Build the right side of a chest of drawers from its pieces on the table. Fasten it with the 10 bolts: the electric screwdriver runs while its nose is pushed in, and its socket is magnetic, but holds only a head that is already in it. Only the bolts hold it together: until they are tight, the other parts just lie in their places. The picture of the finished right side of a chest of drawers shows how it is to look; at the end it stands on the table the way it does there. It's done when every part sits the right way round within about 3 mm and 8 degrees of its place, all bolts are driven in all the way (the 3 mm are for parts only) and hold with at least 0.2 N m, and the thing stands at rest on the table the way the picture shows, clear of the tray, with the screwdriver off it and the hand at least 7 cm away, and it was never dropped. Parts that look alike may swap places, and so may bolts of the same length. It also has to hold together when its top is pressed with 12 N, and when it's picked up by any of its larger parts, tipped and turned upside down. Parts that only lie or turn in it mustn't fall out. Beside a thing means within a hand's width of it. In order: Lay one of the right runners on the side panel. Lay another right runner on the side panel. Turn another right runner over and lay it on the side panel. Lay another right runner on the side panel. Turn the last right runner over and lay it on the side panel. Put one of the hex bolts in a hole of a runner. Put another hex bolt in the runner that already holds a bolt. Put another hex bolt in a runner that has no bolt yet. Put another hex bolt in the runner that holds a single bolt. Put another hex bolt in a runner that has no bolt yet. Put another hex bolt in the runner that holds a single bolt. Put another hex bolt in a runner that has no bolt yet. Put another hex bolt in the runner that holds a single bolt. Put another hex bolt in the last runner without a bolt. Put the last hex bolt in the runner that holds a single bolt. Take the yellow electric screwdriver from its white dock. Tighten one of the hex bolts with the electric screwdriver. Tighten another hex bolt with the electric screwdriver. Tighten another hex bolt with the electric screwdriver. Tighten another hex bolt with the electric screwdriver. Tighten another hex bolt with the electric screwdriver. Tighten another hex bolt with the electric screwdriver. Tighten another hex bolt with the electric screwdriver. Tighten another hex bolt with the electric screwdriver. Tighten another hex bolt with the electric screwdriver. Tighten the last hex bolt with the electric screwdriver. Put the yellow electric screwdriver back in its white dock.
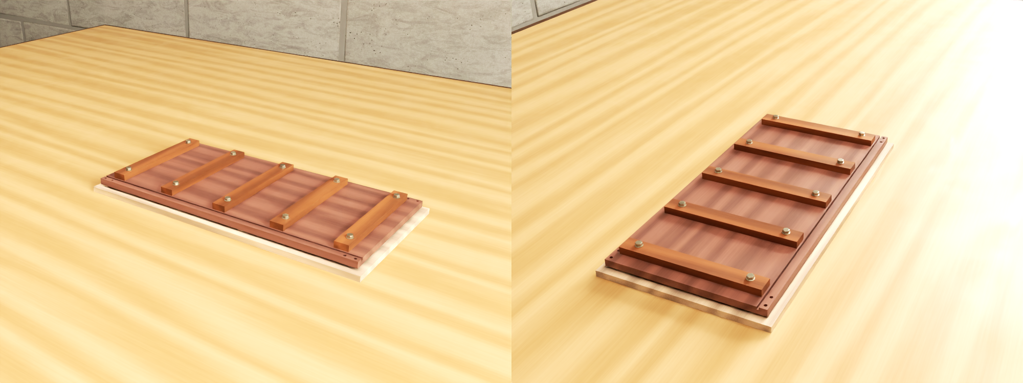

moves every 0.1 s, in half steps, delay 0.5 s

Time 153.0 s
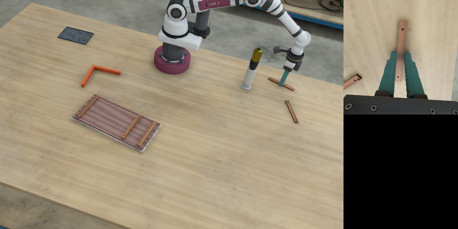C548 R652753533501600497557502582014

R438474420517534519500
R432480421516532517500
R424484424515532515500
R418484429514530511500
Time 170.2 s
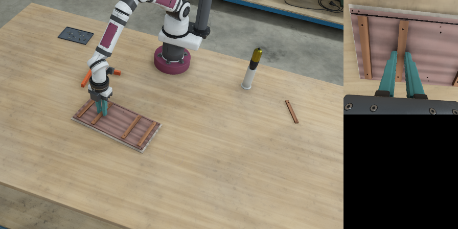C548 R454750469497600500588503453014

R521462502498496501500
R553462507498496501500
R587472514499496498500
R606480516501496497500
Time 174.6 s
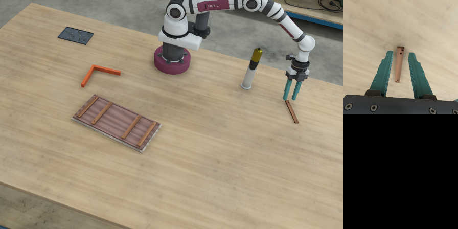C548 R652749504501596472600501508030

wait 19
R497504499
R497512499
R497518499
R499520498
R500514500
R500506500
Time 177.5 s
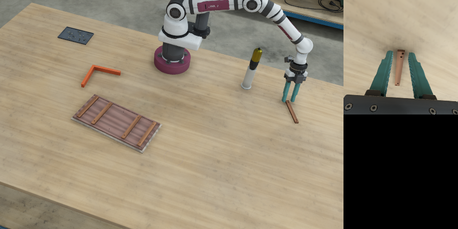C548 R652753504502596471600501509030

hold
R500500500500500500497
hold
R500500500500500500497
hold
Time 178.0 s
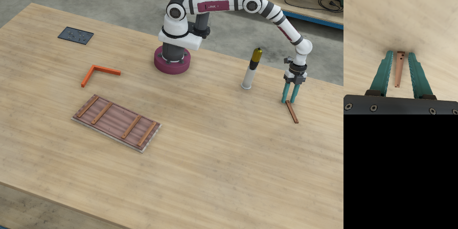C548 R652753504502596471600501509028

R500500500500500500497
hold
R500500500500500500497
hold
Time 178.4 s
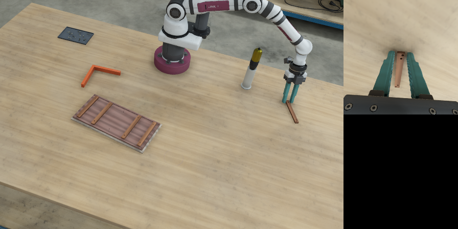C548 R652753504502596471600501509021

R500500500500500500497
hold
hold
hold
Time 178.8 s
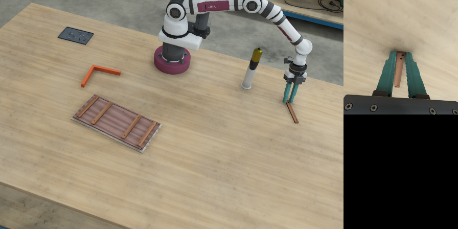C548 R652753504502596471600501509015

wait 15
R500498500
R500480500
R497458499503502501500
R480436489512512501500
R458424479522524501500
R439434471533536501500
R427452465539542500500
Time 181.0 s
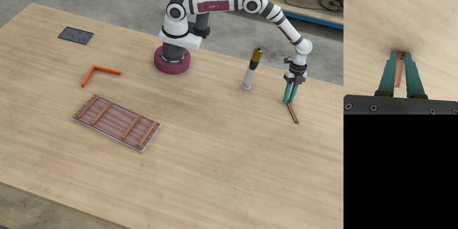C548 R652752504502596471600501509015

R421464461542546496500
R419468457542548492500
R422468458543548489500
R423468460542548486500
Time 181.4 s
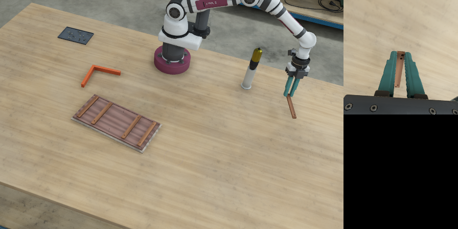C548 R642737500498599489599500490015

R425468459540546482500
R425468459537546479500
R423470460535546476500
R421474461532548475500
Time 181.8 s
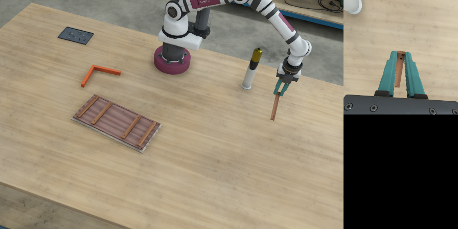C548 R628731493505599515592501461015

R423476460531548471500
R422476458527546468500
R421482456524548465500
R419490457520548467500
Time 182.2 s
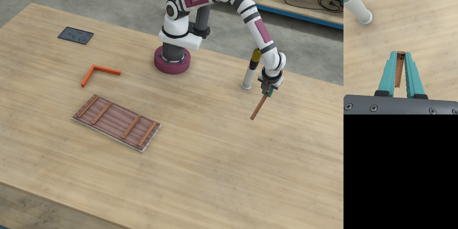C548 R612725486529589535575502434015

R420498455516548467500
R420502453512548464500
R420506455510550463500
R420508455505550463500
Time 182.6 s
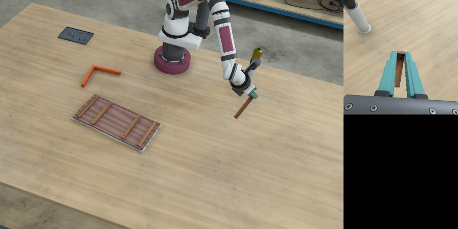C548 R597720478561571535548502412015

R421508456503550462500
R421508456499550463500
R419506457494550463500
R420506459492548462500
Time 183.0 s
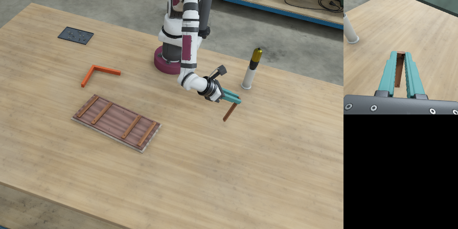C548 R581720469586548515515503401015

R438516469488536459500
R459528481486524460500
R466530498490512474500
R462524513
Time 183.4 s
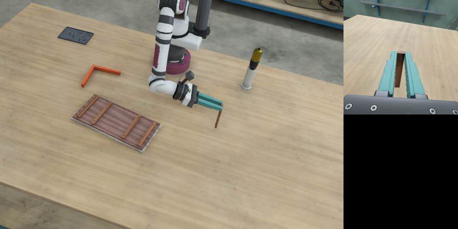C548 R565721460596522481480503402015

R459518521505500511500
R457518521511500526500
R458518519517498538500
R460520518520498546500
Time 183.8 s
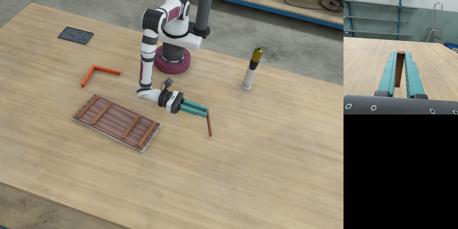C548 R554725455592496461462503408015

R460524518522500554500
R460528518524500559500
R460532518527498560500
R462536517527498560500
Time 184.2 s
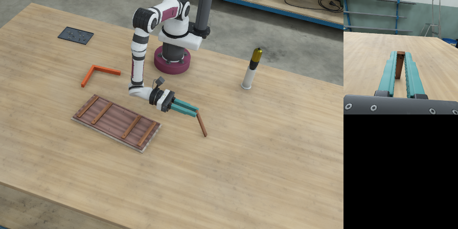C548 R545728459591511461461503408015

R465538516527500560500
R470540516527500560500
R473540514527498560500
R479540512525498561500
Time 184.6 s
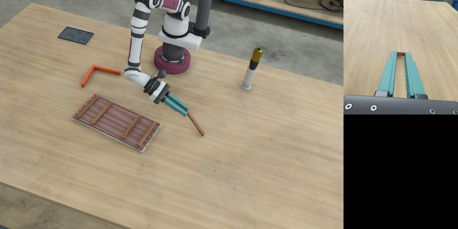C548 R536734464579551467460503408015

R485540507524500559500
R490538502522500554500
R494530501518500545500
R496524500514500536500
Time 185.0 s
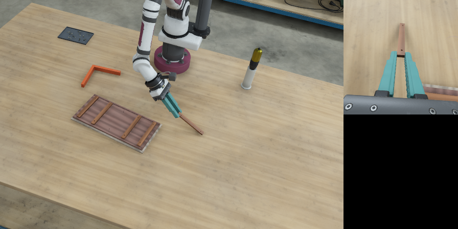C548 R529743467551584481459504409015

R497522499511500530500
R499520498510500526500
hold
R498504501502502505500
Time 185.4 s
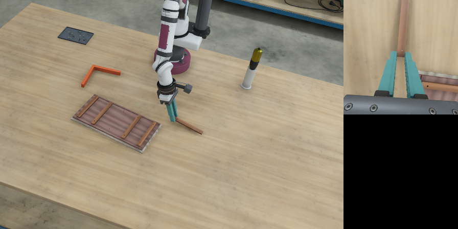C548 R525750469516599496458503409015

R498500501
hold
hold
hold
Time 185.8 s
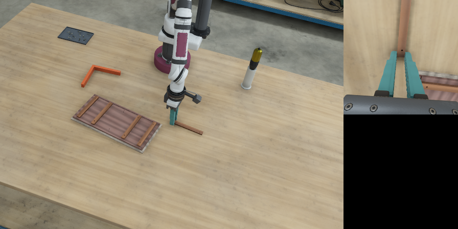C548 R525753469498600502458502409015

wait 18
R500500500500500500515
hold
hold
hold
R505496498
R515488493
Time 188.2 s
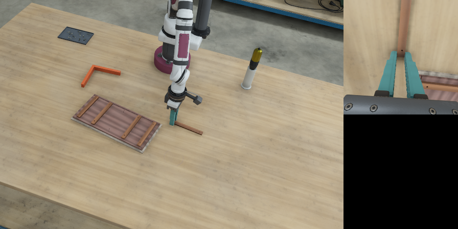C548 R525754469498600503458502409015

R532486488
R552492479
R559502476
R545514482
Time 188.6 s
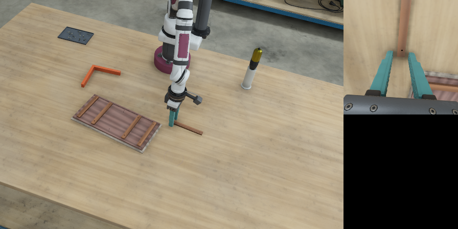C548 R525753469498600503458502409030

R524518489
hold
R502504499
hold
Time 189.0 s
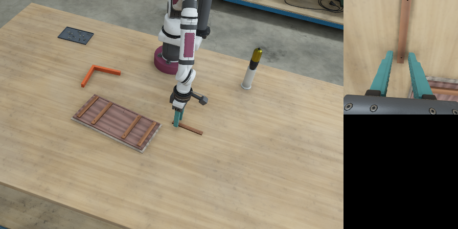C548 R533751465498600503458502409030

R500500500500500500479
hold
hold
hold
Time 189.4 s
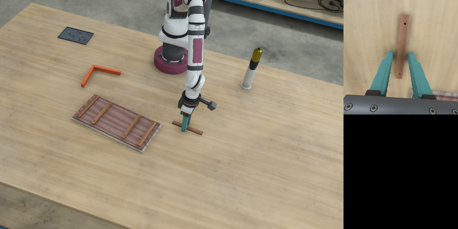C548 R537754463498600503458502409030

hold
hold
hold
hold
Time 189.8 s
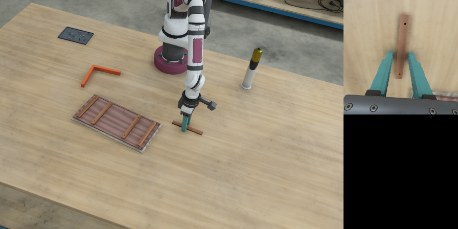C548 R537754463498600503458502409015

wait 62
R496484502500506500500
R492464501500514500500
R464454503500530500500
R430456505500550500500
R406462505501564502500
R397466505502568504500
R392472504502570504500
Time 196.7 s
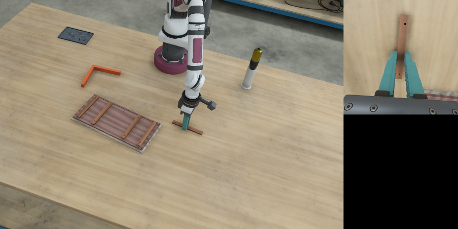C548 R537752464498600503455502411014

R389478506501570502500
R389486506501572502500
R391492505502572504500
R393502502502572504500
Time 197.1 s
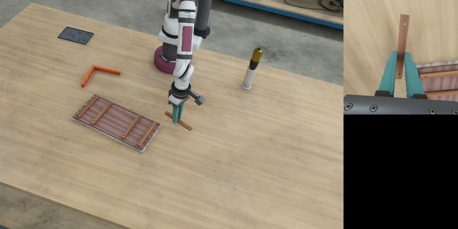C548 R520742465500600503422502438014

R395512501502572504500
R398522502502570504500
R401526503500568504500
R425532503499552503500
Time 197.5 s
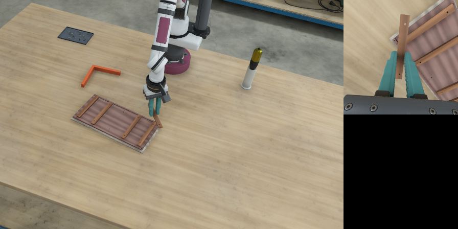C548 R499739466502600504401502484014

R457538502499530503500
R481530502499514503500
R494514501
hold
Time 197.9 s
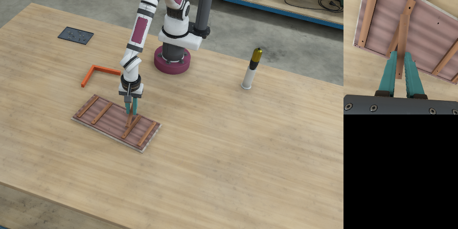C548 R478742466503600504406501534014

hold
hold
hold
hold
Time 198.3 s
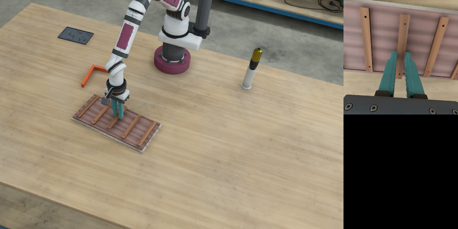C548 R473748466502600503412500547014

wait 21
R499502498
R501508497
R503512497
R501510497
R499506498
R498504501
R498504501
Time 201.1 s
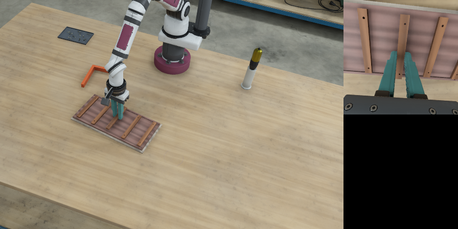C548 R473748466502600503412500547014

R500504500
hold
hold
hold
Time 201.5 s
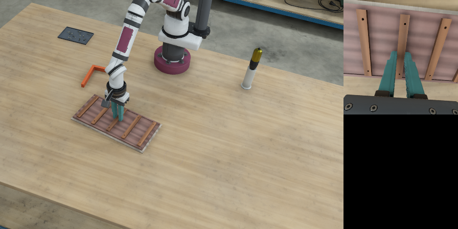C548 R473750466502600503412500547014

hold
hold
hold
hold
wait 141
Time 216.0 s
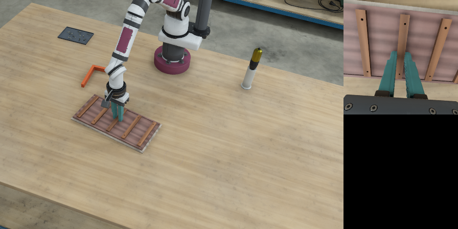C548 R473750466502600503412501547014

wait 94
R500502500
R500498500
R498498501500500500516
hold
hold
hold
R499492503
R497476508496498502500
R491464524493494503481
R474468555491492504500
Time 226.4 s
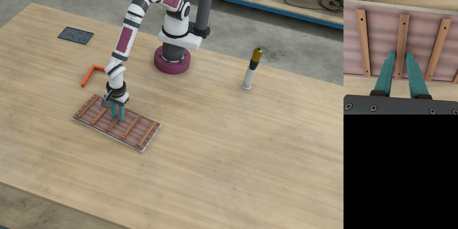C548 R473750466502600503412501547030

R460476582489490505500
R451480596487490506500
R450482599487490506500
R448484600487490506500
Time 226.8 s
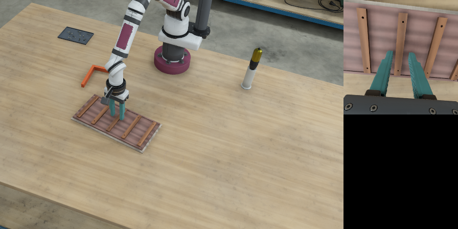C548 R472746468501600500411501545030

R447486598487488506500
R448488600487488506500
R450490599489490505500
R450492599489490505500
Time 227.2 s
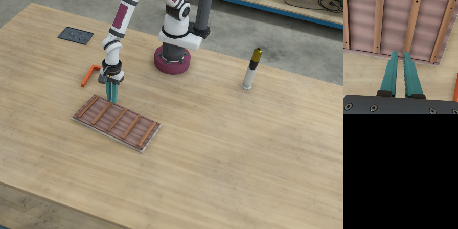C548 R463741486498599490408502538011

R453494600487490506500
R454498602487490506500
R453500600488490503500
R454500597488490503500
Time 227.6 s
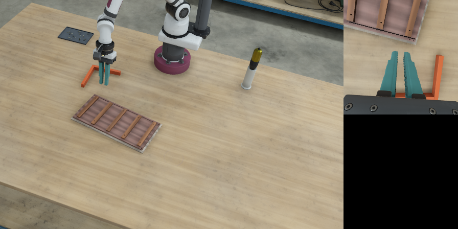C548 R452738506496598478405503531011

R455502599486488504500
R454506602486490504500
R452510603488490503500
R451514601487490501500
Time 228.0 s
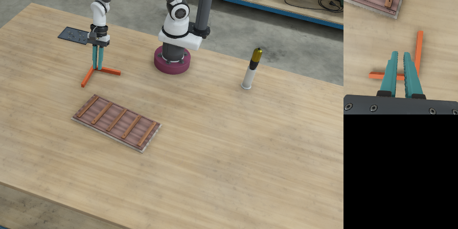C548 R442737526495594467403503523011

R450516599487490501500
R449518597487490501500
R449518597486490502500
R450520599486490502500
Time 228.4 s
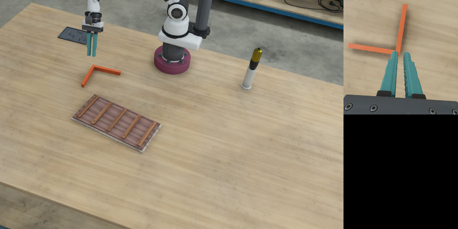C548 R433738547496590457401503515011

R450522599487490501500
R452524598487490501500
R460526586488492503500
R474534555493496503500
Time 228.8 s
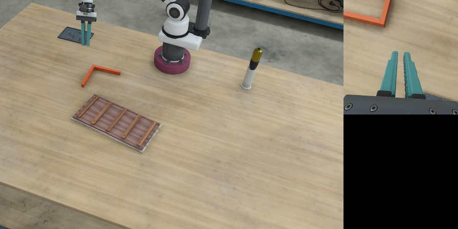C548 R423741567499585447400504507011

R486534528
R494522511500500500500
hold
hold
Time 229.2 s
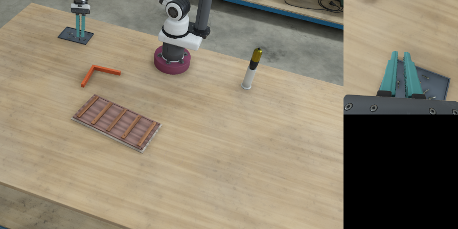C548 R414745586503579439400504499011

hold
hold
hold
hold
